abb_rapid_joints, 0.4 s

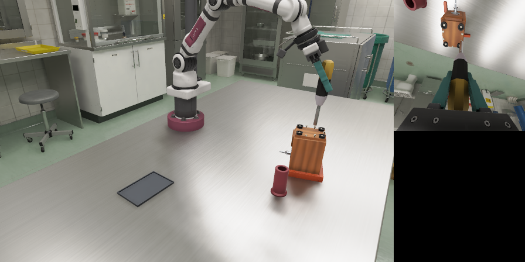R joints 9 32 70 1 59 -48, 581 -37 292, 50 14 -85, -27 96 0, 33. Camera 745 -935 530, -53 73 -43, 81 59 0
MoveAbsJ [8.8,32.1,70.0,0.7,58.6,-47.6], vmax, fine, tool0;
g_MoveTo 33.5;

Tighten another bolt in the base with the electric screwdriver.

MoveAbsJ [8.8,32.3,71.1,1.4,57.1,-47.6], vmax, fine, tool0;
g_MoveTo 0.5;
